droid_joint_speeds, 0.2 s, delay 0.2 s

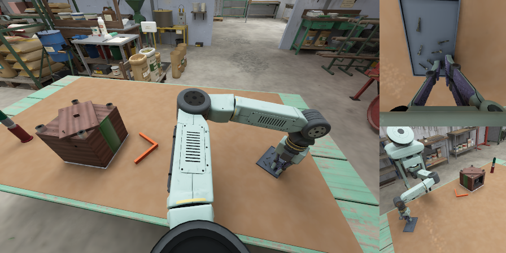R joints -16 101 94 106 80 83 -52, 616 -293 20, 0 0 -100, -60 -80 0, 10. Torso joints 579. Base. Head 10 43. Camera 237 14 554, 72 12 -68, 17 -99 0

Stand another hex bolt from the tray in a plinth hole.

[0.00, 0.00, 0.00, 0.01, 0.00, 0.00, 0.00, 0.96, 0.000, 0.000, 0.000, 0.00, 0.00, 0.00]
